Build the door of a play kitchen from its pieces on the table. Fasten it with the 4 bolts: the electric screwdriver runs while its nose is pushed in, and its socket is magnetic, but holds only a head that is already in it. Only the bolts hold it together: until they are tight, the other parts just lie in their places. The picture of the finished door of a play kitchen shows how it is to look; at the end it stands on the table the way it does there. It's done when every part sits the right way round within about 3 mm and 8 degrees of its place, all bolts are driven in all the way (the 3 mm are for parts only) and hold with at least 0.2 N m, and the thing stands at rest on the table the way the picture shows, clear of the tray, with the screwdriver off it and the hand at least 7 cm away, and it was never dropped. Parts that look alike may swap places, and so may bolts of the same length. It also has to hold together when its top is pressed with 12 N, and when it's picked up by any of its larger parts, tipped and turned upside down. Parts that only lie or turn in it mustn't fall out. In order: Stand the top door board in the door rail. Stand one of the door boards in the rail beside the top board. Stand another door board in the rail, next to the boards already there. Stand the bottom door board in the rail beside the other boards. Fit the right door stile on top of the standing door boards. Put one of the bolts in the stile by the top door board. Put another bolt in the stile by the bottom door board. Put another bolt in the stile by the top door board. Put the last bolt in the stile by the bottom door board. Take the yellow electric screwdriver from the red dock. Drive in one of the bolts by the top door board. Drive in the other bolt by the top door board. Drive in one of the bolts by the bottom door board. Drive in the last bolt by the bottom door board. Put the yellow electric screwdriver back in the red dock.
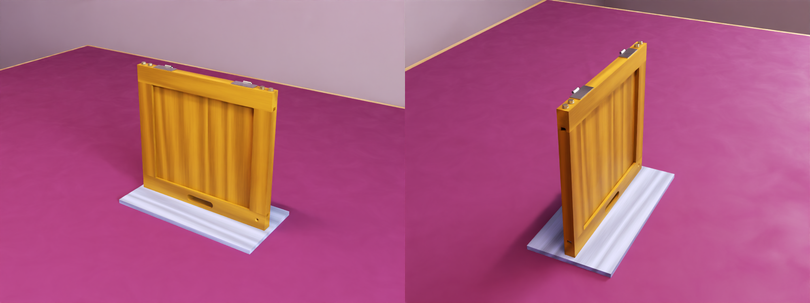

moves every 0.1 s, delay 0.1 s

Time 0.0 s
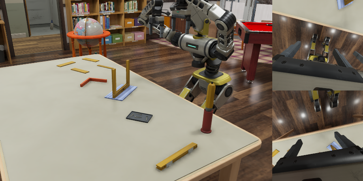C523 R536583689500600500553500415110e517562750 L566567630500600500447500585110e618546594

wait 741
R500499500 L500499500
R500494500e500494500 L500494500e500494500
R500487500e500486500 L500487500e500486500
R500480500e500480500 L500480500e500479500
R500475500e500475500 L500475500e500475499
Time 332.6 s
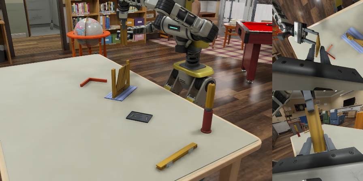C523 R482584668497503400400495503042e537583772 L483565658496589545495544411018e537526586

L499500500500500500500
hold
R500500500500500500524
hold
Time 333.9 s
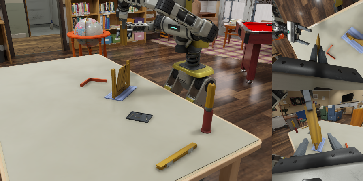C523 R478585681491519402401490507066e543578774 L483566657496590544490544411005e538527584

R481506497529509506500 L520515480495520514500e513498471
R480506496530509506500 L522517476494524515500
R480506497530508505500e466473498 L521519474493526515500
R481505497530508505500 L520520473492527515500
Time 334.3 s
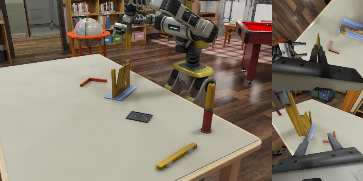C523 R471587679479553418403479512066e536567775 L491572649491591540457532416005e542526574

R481503498531507505500 L519520473492527515500
R481503499531507504500 L518520474492526514500
R480502500529507504500 L516521475491526513500
R481501501527506503500 L514523477490527513500
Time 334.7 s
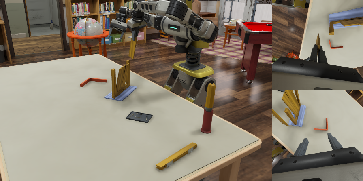C523 R463589678468582452406468508066e515561769 L499581638485593533422509438005e548530562

R487500501521505502500 L513524478490527513500
R492500501514503501500 L512524478489526512500
R496500501507501501500 L511523479489526511500e511507486
R498500501503500500500 L509523480488527511500
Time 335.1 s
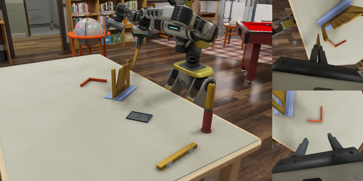C523 R458589679463590478407463504066e496561757 L505593627478594525404483479005e555535552

R500500500 L507524480488527511500
L504525479488527510500
L502527480487526509500
L501528482487525508500
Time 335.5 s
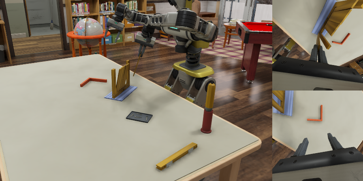C523 R458589678463591479407463504066e496561757 L508604618472594518408468522005e558540547

L498524487489522507500
L494519492492518505500
L491513498494512503500e493502504
L488509504496508502500
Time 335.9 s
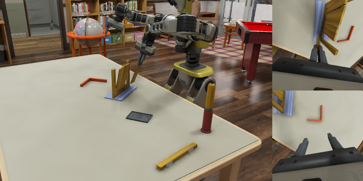C523 R458589678463591479407463504066e496561757 L505612614469594513420466550005e557544546

L487506506498506501500
L489505506499505501500
L492503504499504501500
L495502503
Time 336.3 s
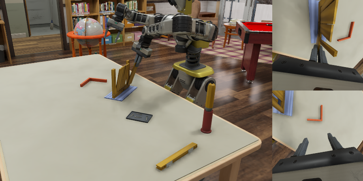C523 R458589679464591479407463504066e496561757 L501615617468594513425466558005e553545549

L497501502
L499500501500500500500
L500500500
hold
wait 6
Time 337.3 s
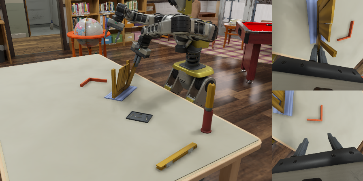C523 R458589679464591478407463504066e496561757 L500615617468594513426467558005e552545550

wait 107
L498500501
L495499502
L494499503
L493499502500500499500
L494500500
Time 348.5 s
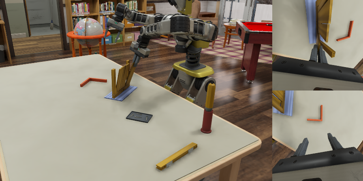C523 R458589679464591479407463504066e496561757 L498615618468594513426467558005e551545551

L496500498
L498501498501498500500
L499501499502494500500
L498501499503491499500
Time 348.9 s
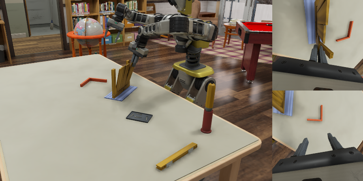C523 R458589679464591478407463504066e496561757 L496615618469594514424467556005e551546551

L498501499503489498500
L498501499503488498500
L498501500503489499500
L499502500502493499500
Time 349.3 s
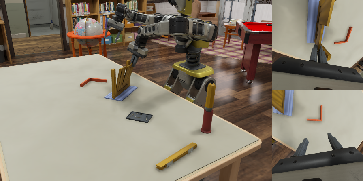C523 R458589679464591478407463504066e496561757 L496615618469594514415466541005e550547551

L500503500501497500500
hold
L502502500
hold
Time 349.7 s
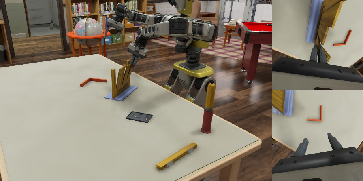C523 R458589679464591478407463504066e496561757 L496616618469594514414466537005e550547551

L502501500
hold
L501501500
L499501501499500498500
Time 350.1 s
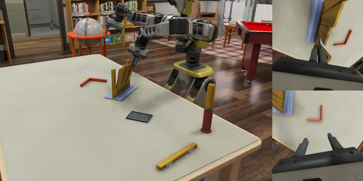C523 R458589679464591478407463504066e496561757 L496616618468594514414465537005e551547550

L496501502498500496500
L492500504497500493500
L490500505496500492500
L490501505497499492500
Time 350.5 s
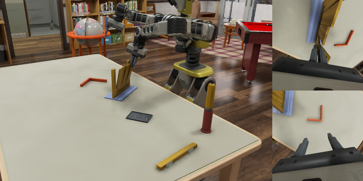C523 R458589679463591479407463504066e496561757 L494616619475596511412473538005e546547556

L491501504498499494500
L494501503498500496500
L496501502499500498500
L498501501500500499500
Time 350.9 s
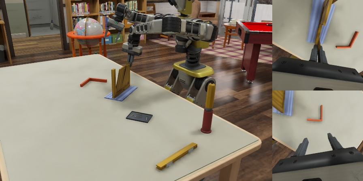C523 R458589679463591479407463504066e496561757 L491616620484598507410483539005e542547560

hold
hold
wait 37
L499501501500500500531
hold
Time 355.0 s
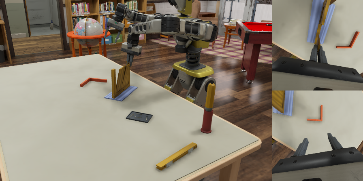C523 R458589679464591478407463504066e496561757 L491615620484599507409483539005e542547560

L500501500
hold
L500500500
hold
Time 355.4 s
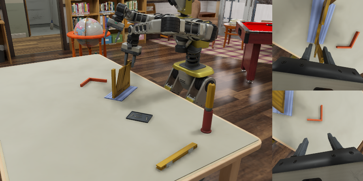C523 R458589679464591478407463504066e496561757 L491616620484599507409483539036e542547560

hold
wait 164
L501493500
L502485500e504489499
L503479499
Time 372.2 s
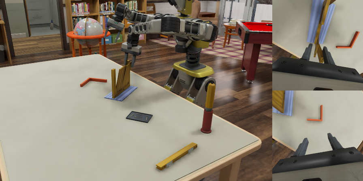C523 R458589679464591479407463504066e496561757 L491614620484599507409483539036e542545560

L504476497
L507476492500500501500
L511479485499499501500
L516484474498499502500
